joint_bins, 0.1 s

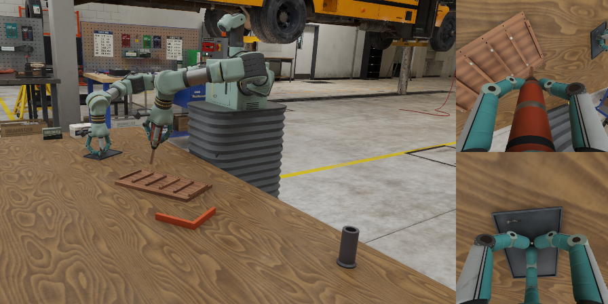R joints 82 26 -97 65 -120 93 -73, 610 -194 4, 0 0 -100, -8 -100 0, 9, tips 0 -13 130, 11 6 131, -11 5 131. L joints 111 49 -119 95 -78 72 -46, 524 227 158, 2 -40 -92, 50 -79 35, 25, tips 0 21 145, 17 -10 145, -18 -10 145. Torso joints 290. Base. Camera 1074 1505 502, -54 -80 -27, -83 55 4

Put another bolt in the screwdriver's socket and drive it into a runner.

129 128 128 129 128 130 131 19 128 128 128 128 128 128 128 128 128 128 128 128 128 128 128 128 18 128 128 128 128 128 128 128 128 128 128 128 128 128
